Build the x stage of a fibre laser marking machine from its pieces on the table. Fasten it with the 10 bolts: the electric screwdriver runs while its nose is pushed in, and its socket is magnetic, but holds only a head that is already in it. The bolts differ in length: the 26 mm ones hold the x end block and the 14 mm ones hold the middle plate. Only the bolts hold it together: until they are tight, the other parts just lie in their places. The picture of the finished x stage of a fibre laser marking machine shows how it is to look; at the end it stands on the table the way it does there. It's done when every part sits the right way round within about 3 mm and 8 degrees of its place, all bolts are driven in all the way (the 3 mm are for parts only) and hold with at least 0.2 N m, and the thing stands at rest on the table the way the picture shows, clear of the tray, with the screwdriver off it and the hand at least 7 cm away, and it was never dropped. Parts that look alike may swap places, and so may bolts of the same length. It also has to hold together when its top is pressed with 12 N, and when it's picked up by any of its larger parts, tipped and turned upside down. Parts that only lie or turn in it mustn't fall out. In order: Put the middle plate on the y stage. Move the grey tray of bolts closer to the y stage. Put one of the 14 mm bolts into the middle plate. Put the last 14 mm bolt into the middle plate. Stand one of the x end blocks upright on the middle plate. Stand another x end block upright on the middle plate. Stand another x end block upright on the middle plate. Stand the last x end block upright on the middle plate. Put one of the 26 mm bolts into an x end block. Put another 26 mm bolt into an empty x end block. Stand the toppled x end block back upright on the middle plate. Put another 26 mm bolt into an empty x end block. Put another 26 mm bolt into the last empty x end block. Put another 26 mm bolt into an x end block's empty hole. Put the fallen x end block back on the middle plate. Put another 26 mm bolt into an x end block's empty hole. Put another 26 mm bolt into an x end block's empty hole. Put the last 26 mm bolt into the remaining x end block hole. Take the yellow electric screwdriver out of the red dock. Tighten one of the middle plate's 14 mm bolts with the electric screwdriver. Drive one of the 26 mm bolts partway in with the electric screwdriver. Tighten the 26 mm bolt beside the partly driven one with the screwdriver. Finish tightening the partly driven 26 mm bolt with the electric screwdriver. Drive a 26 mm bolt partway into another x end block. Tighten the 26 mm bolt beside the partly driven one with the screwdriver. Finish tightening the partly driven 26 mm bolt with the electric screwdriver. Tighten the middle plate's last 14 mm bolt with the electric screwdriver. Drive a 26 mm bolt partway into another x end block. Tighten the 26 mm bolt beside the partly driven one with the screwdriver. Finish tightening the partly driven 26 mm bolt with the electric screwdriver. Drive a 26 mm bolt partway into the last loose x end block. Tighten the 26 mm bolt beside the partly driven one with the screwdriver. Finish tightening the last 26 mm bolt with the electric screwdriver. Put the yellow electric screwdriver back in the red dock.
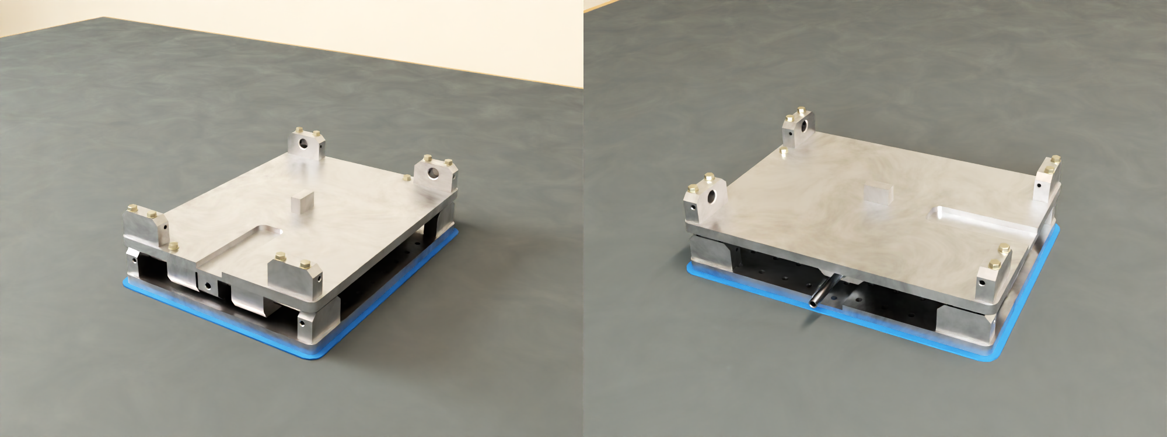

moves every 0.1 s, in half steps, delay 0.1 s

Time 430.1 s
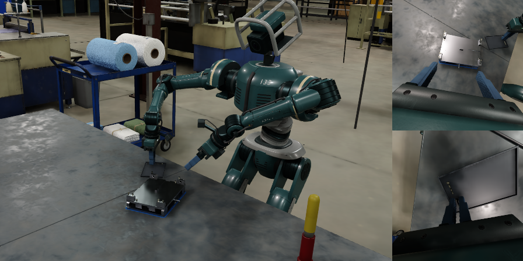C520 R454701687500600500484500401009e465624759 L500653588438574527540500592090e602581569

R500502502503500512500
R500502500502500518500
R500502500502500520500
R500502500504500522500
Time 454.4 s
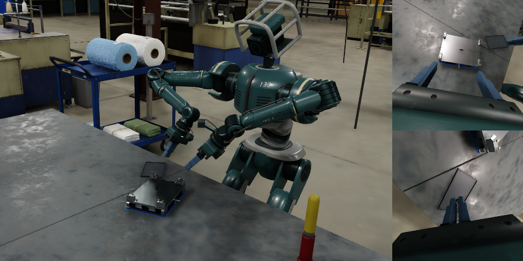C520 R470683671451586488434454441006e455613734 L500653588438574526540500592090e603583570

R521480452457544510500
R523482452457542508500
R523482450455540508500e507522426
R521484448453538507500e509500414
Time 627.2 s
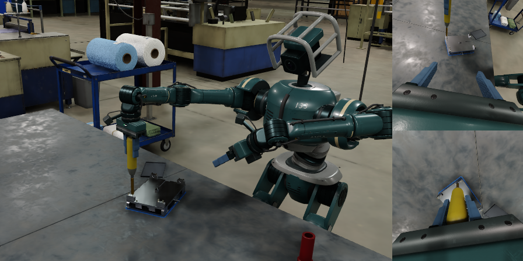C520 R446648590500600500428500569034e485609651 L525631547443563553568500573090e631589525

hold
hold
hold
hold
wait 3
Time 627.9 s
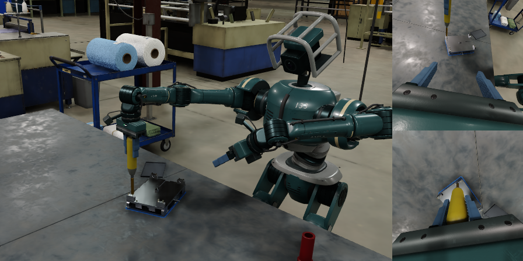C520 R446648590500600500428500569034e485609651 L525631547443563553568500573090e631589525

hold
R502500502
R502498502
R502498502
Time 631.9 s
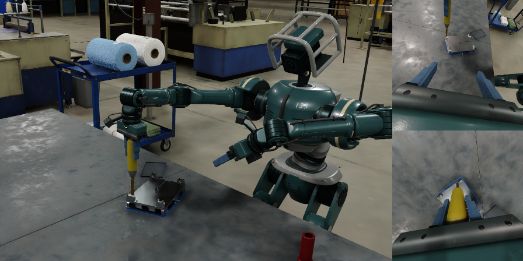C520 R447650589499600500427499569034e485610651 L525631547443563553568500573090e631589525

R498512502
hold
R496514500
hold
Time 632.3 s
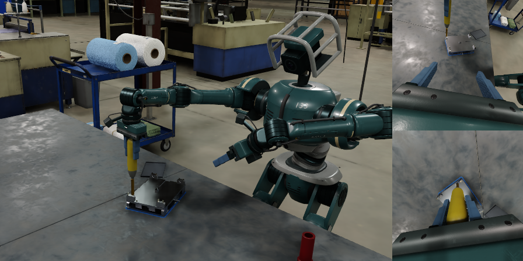C520 R446650590499600500428500569034e485610652 L525631547443563553568500573090e631589525

hold
R500512500
hold
hold
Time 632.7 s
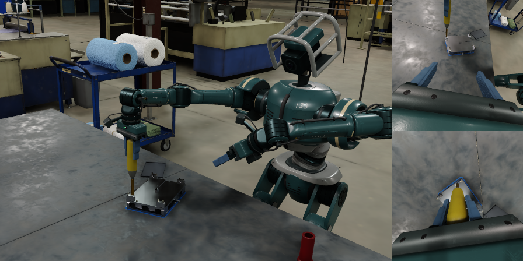C520 R446650590500600500427500569034e485610651 L525631547443563553568500573090e631589525

R498512500
hold
hold
R498506500
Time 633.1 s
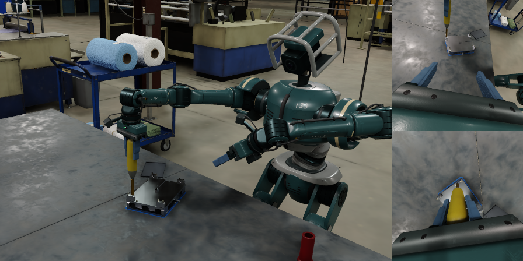C520 R446650590500600500427500569034e485610651 L525631547443563553568500573090e631589525

R498498500
R498490500
R500486502
R500478502
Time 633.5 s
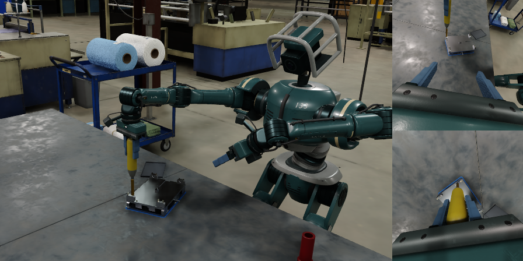C520 R446649589500600500427500569034e485610651 L525631547443563553568500573090e631589525

R502474502
R502484500
hold
hold
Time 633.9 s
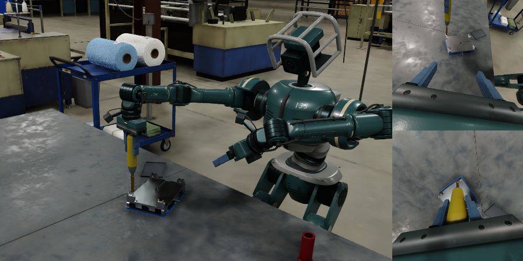C520 R446646590500600500428500569034e485608651 L525631547443563553568500573090e631589525

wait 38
R498498500
R490498503
R481500504
R481500506
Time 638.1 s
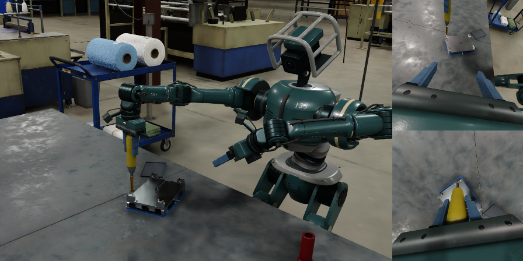C520 R445646590500600500428500569034e486608650 L525631547443563553568500573090e631589525

R485502505
R492502501
R498504500
R502504500
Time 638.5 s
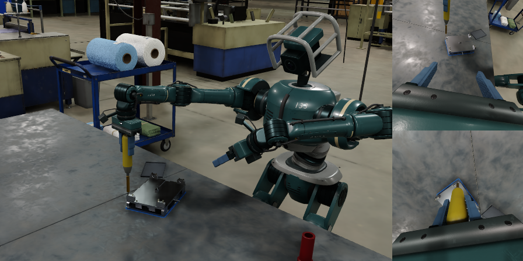C520 R442647591500600500428500569034e486608649 L525631547443563553568500573090e631589525

hold
hold
R500498500
R500500500
hold
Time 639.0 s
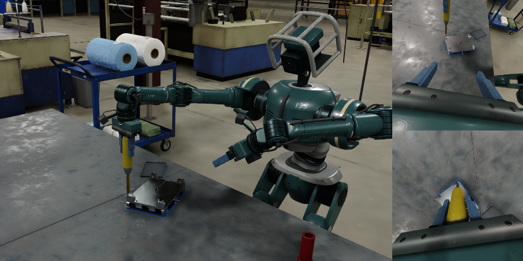C520 R442648591500600500428500569034e486608649 L525631547443563553568500573090e631589525

hold
hold
hold
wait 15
R502500500
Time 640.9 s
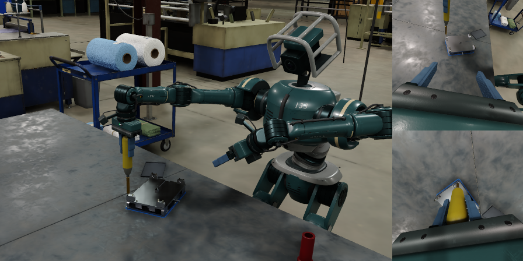C520 R442648591500600500428500569034e486608649 L525631547443563553568500573090e631589525

R502504502
R500510502
R500512502
R500512502
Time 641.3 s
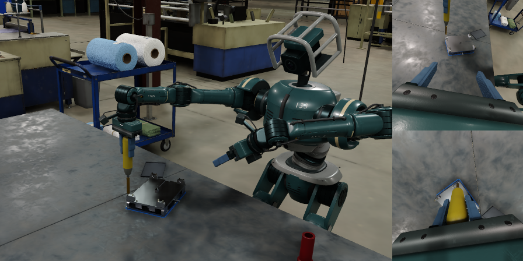C520 R442648591499600500428500569034e486609650 L525631547443563553568500573090e631589525

hold
R500512500
hold
R500510500
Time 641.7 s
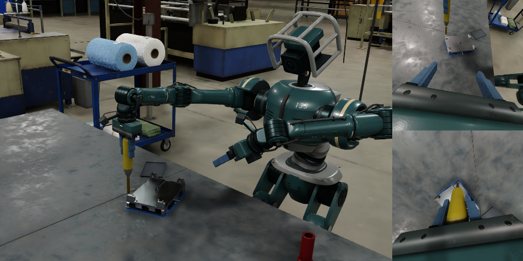C520 R442649591500600500428500569034e485609650 L525631547443563553568500573090e631589525

hold
R500512502
hold
hold
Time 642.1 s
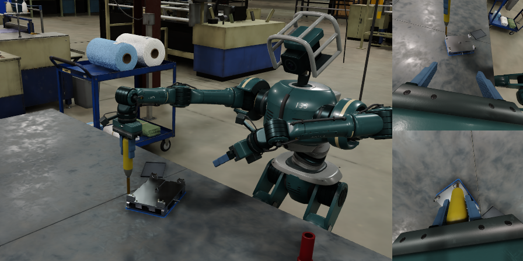C520 R442649591499600500427500569034e485609650 L525631547443563553568500573090e631589525

R498512500
hold
R498512498
hold
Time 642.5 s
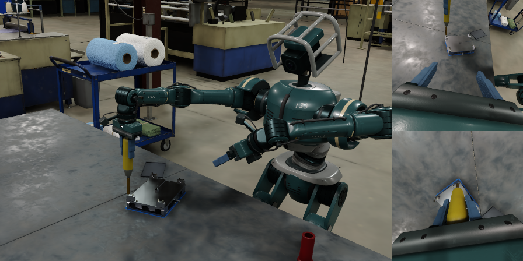C520 R442650591500600500428500569034e485609650 L525631547443563553568500573090e631589525

R500512498
hold
R500512500
R500512500
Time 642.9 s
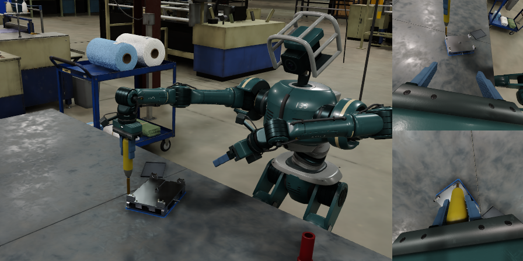C520 R442650591499600500428499569034e485609650 L525631547443563553568500573090e631589525

R500514500
hold
hold
hold
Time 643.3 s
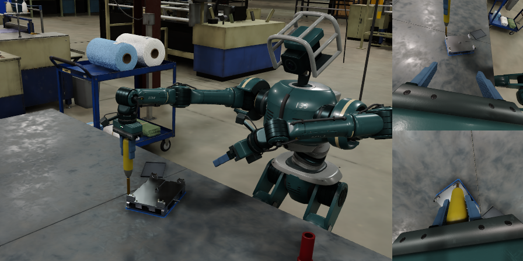C520 R443650591499600500427499569034e485610650 L525631547443563553568500573090e631589525

R498512500
hold
hold
R500512500
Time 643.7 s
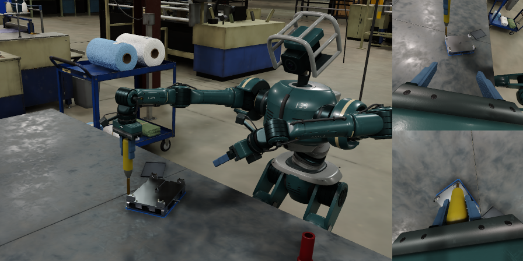C520 R442650591499600500427500569034e485610650 L525631547443563553568500573090e631589525

hold
hold
R498514500
hold
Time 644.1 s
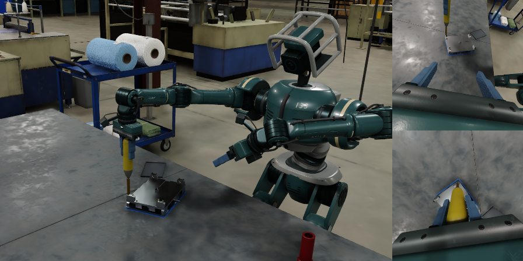C520 R442650591499600500427499569034e485610650 L525631547443563553568500573090e631589525

hold
hold
hold
hold
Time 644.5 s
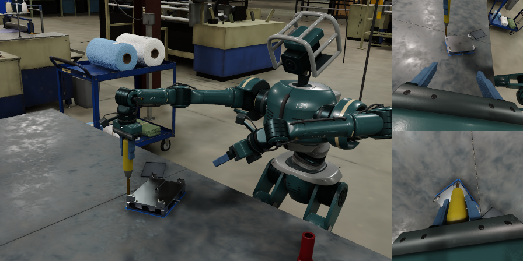C520 R442650591499600500427500569034e485610650 L525631547443563553568500573090e631589525

hold
hold
R500514500
hold
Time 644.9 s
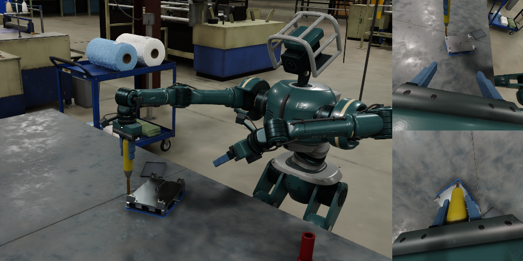C520 R442650591499600500427500569034e485610650 L525631547443563553568500573090e631589525

hold
hold
hold
hold
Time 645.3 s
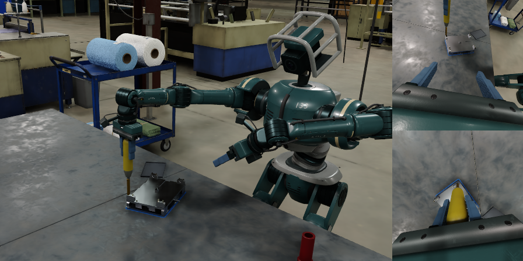C520 R442651591499600500427499569034e485610650 L525631547443563553568500573090e631589525

hold
hold
R498514500
hold
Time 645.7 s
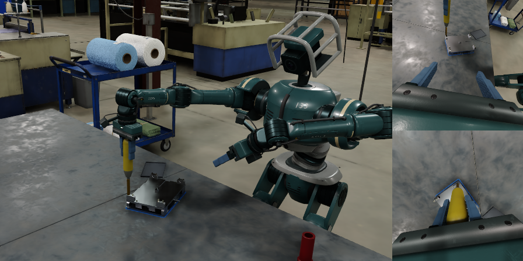C520 R442651591499600500427499569034e485610650 L525631547443563553568500573090e631589525

hold
hold
hold
R500514500
